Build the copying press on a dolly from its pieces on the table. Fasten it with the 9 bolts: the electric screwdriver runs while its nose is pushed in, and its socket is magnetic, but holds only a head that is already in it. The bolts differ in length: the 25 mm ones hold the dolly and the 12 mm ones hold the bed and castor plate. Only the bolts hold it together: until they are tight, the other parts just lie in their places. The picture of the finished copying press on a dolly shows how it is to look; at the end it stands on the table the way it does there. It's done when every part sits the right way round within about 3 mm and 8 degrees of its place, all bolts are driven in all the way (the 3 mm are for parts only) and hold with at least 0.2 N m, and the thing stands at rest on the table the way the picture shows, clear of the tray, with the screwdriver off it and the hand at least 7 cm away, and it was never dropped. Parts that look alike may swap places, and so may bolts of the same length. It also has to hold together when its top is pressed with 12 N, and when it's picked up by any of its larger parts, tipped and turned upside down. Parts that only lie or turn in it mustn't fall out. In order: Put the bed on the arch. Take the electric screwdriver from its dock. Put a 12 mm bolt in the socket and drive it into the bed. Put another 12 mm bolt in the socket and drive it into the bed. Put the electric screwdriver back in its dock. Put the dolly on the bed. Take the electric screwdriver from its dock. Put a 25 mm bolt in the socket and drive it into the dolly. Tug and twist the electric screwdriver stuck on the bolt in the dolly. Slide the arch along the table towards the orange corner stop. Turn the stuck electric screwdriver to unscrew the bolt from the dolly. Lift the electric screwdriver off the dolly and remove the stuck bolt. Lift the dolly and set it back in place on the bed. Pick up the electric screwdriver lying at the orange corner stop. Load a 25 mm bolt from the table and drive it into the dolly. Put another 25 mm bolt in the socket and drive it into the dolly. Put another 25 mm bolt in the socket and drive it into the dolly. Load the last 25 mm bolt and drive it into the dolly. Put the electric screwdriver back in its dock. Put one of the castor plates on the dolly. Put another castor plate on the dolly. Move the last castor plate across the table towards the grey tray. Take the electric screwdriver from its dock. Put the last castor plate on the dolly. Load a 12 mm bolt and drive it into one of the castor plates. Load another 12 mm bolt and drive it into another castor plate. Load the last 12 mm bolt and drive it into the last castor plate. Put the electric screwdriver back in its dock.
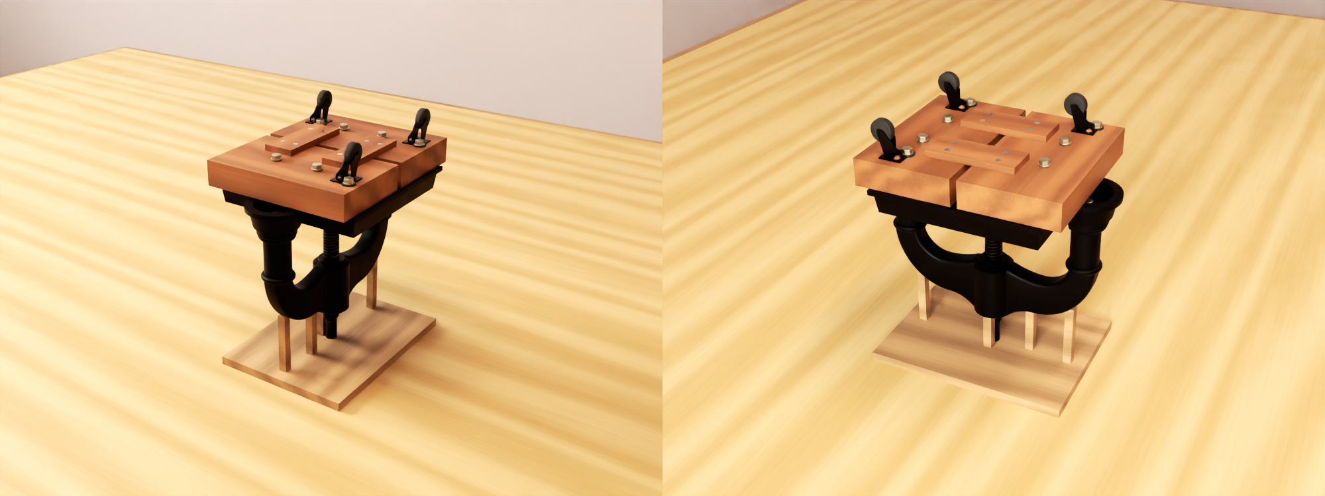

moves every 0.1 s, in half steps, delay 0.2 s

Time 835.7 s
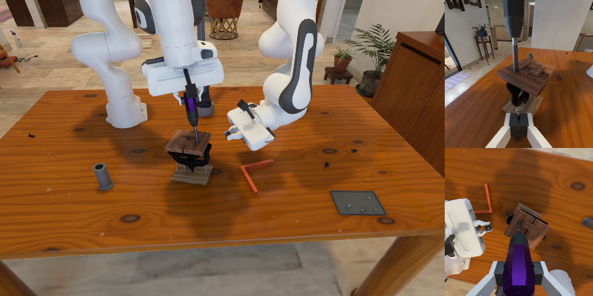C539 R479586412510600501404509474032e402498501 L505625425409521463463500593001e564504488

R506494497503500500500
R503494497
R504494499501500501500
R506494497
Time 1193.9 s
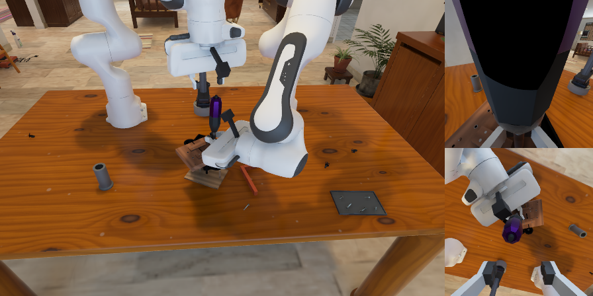C539 R492573411501600499409500459055e406500493 L492615412418510556556497583010e565524460

hold
hold
hold
hold
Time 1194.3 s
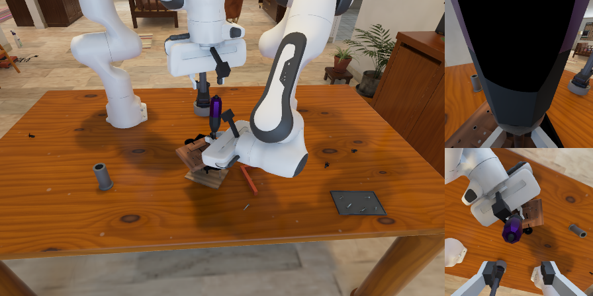C539 R492573411501600499409500459055e406500493 L492615412418510556556496583010e565524460

hold
hold
hold
hold
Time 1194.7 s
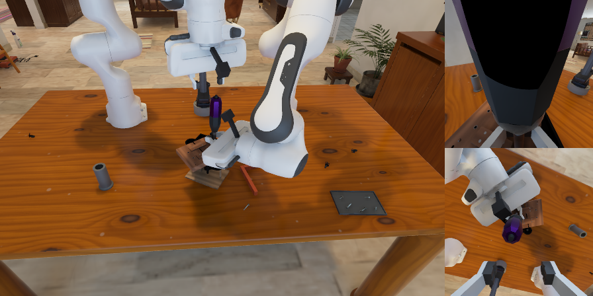C539 R492573411501600499409500459055e406500493 L492615411418510556556496583010e565524460

hold
hold
hold
hold
